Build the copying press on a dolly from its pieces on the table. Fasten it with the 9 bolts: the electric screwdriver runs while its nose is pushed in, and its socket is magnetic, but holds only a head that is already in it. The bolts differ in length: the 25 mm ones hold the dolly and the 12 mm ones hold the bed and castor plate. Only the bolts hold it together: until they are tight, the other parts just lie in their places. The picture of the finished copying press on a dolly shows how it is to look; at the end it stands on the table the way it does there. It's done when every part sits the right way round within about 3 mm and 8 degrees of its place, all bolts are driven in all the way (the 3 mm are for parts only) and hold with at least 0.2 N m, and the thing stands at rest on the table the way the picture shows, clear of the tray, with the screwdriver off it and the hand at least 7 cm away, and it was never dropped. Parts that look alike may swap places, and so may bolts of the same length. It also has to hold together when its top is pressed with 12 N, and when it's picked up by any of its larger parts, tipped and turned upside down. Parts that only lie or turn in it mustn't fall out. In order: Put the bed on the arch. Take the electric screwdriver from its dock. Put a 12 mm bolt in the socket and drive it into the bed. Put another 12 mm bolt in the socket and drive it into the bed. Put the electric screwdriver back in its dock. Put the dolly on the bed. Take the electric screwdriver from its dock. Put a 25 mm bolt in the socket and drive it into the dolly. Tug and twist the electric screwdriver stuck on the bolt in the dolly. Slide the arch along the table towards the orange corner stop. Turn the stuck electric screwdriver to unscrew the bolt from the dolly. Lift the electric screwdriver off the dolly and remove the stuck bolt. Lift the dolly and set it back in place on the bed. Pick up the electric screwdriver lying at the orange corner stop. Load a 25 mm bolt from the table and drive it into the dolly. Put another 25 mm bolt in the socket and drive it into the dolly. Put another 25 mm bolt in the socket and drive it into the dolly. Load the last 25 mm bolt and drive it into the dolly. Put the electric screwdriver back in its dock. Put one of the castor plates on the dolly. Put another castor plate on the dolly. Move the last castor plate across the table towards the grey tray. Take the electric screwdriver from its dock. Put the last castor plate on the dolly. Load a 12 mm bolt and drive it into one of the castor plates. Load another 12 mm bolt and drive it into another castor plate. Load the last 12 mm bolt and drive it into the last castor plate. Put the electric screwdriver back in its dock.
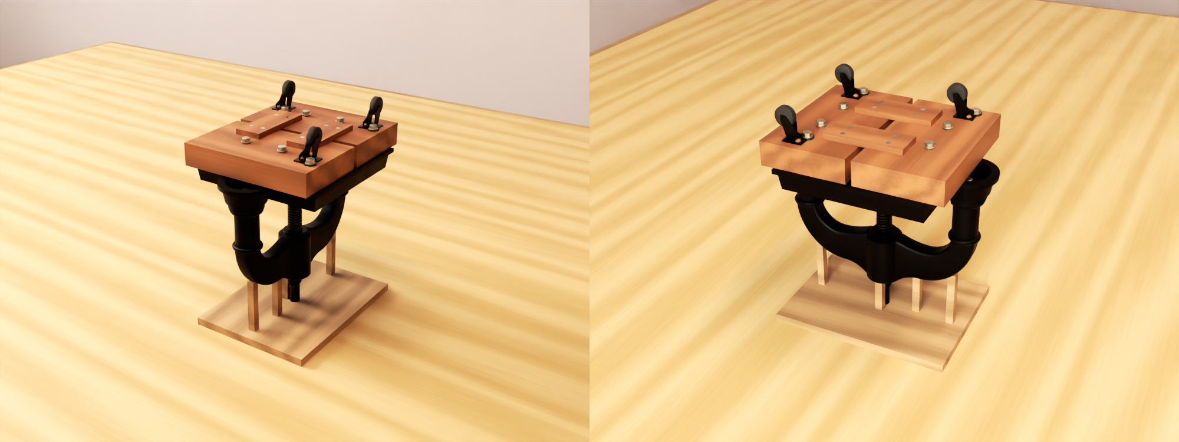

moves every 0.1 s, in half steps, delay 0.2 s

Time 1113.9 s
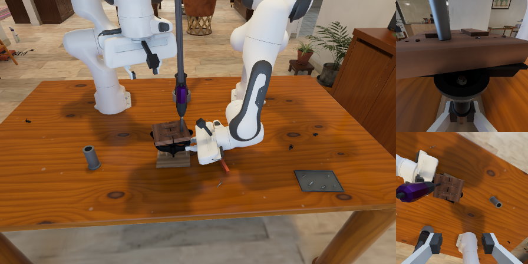C539 R467571408500600499410500456056e398498505 L490647415402519494494500600012e563526458

R575504504501518499500
R561504504499514499500
R544502504499510499500
R527502504500506500500
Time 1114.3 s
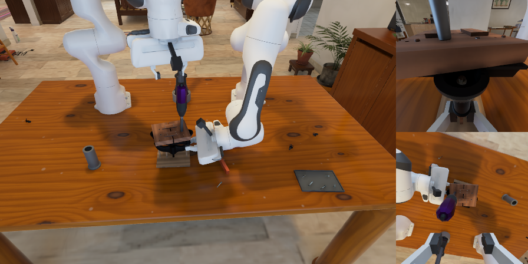C539 R482572409500600500405500469056e403499498 L490647415402520494494500600012e563526458

R513500501
hold
hold
hold
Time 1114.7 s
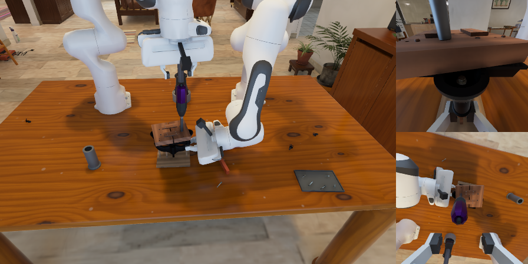C539 R487572410500600499404500473056e405499495 L490647415402520494494500600012e563526458

hold
hold
hold
hold
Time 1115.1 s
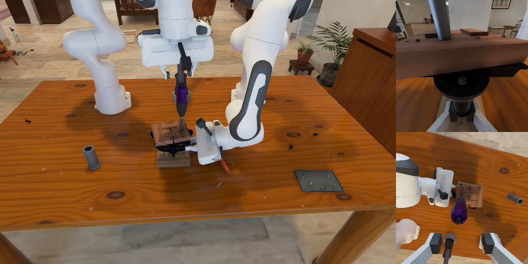C539 R487572410500600499404500472056e405499495 L490647415402519494494500600012e563526458

hold
hold
hold
hold
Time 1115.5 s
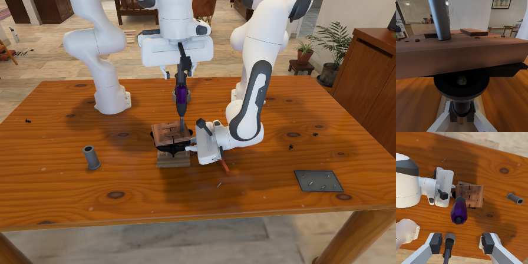C539 R487572410500600499404500472056e405499495 L490647415402520494494500600012e563526458

hold
hold
hold
hold
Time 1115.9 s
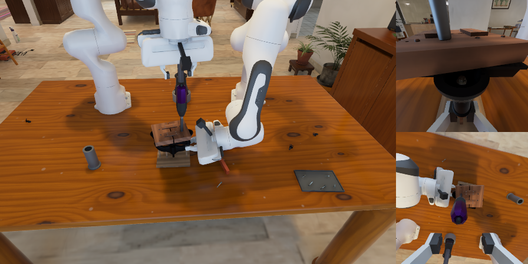C539 R487572410500600499404500472056e405499495 L490647415402520494494500600012e563526458

hold
hold
hold
hold
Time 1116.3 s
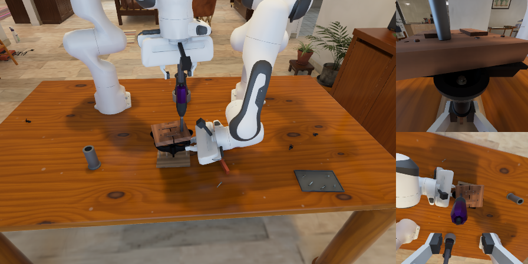C539 R487572410500600499404500472056e405499495 L490647415402519494494500600012e563526458

hold
hold
hold
hold
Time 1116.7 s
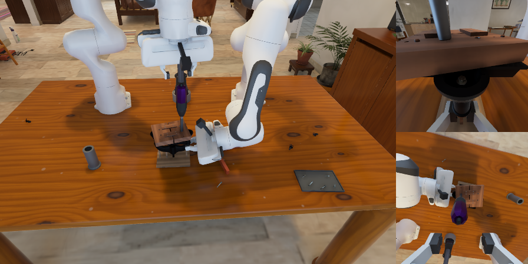C539 R487572410500600499404500472056e405499495 L490647415402520494494500600012e563526458

hold
hold
hold
hold
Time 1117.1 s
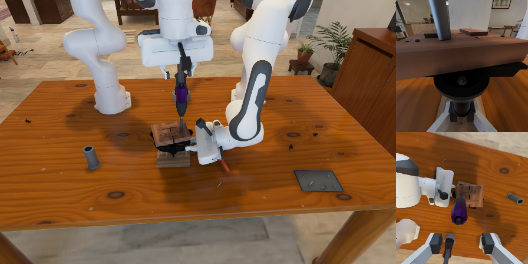C539 R487572410500600499404500472056e405499495 L490647415402520494494500600012e563526458

hold
hold
hold
hold
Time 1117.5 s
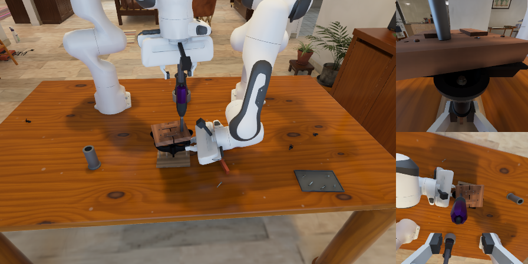C539 R487572410500600499404500472056e405499495 L490647415402520494494500600012e563526458

hold
hold
hold
hold
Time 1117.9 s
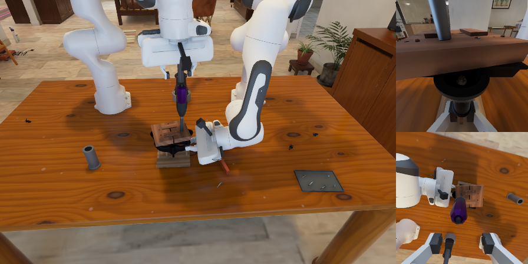C539 R487572410500600499404500472056e405499495 L490647415402520494494500600012e563526458

hold
hold
hold
hold
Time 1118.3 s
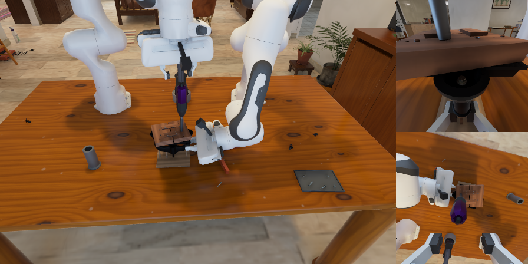C539 R487572410500600499404500472056e405499495 L490647415402520494494500600012e563526458

hold
hold
hold
hold
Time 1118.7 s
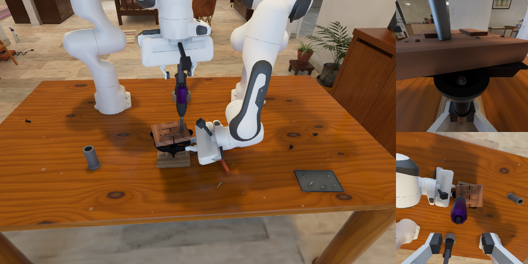C539 R487572410500600499404500472056e405499495 L490647415402519494494500600012e563526458

hold
hold
hold
hold
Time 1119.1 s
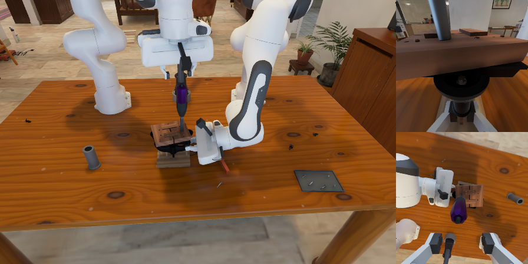C539 R487572410500600499404500472056e405499495 L490647415402520494494500600012e563526458

hold
hold
hold
hold
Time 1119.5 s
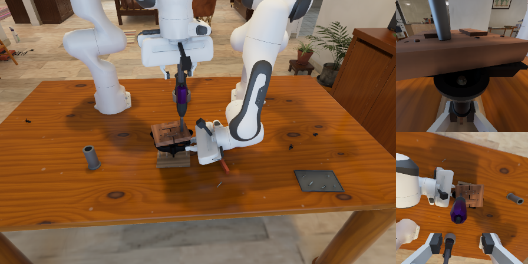C539 R487572410500600499404500472056e405499495 L490647415402519494494500600012e563526458

hold
hold
hold
hold
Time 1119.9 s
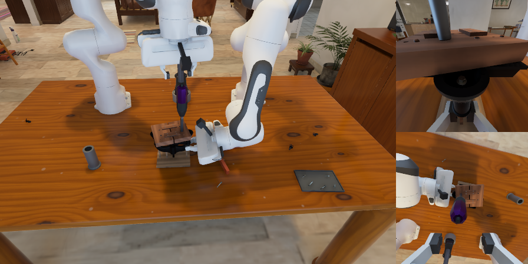C539 R487572410500600499404500472056e405499495 L490647415402520494494500600012e563526458

hold
hold
hold
hold
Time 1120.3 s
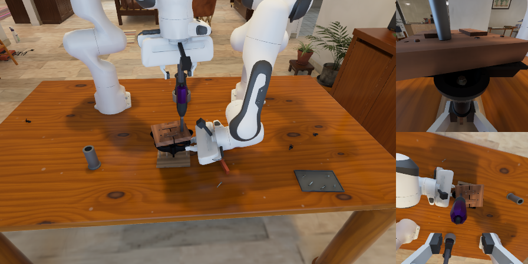C539 R487572410500600499404500472056e405499495 L490647415402519494494500600012e563526458

hold
hold
hold
hold
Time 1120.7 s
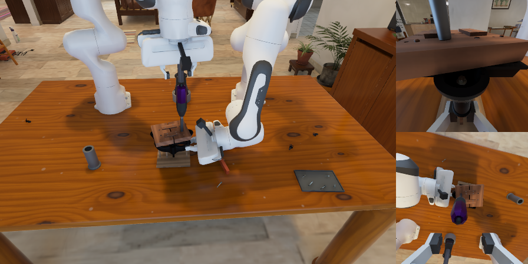C539 R487572410500600499404500472056e405499495 L490647415402519494494500600012e563526458

hold
hold
hold
hold
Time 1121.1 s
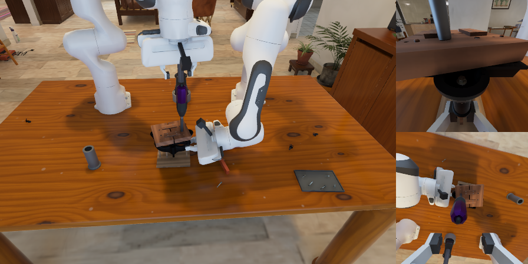C539 R487572410500600499404500472056e405499495 L490647415402519494494500600012e563526458

hold
hold
hold
hold
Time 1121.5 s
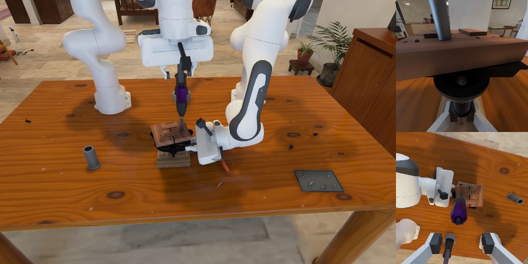C539 R487572410500600499404500472056e405499495 L490647415402520494494500600012e563526458

hold
hold
hold
hold
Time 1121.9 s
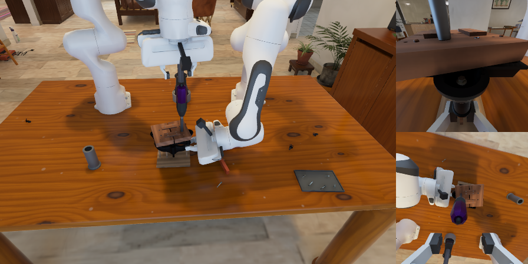C539 R487572410500600499404500472056e405499495 L490647415402520494494500600012e563526458

hold
hold
hold
hold
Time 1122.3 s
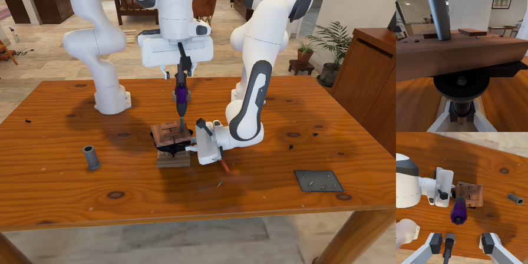C539 R487572410500600499404500472056e405499495 L490647415402520494494500600012e563526458

hold
hold
hold
hold
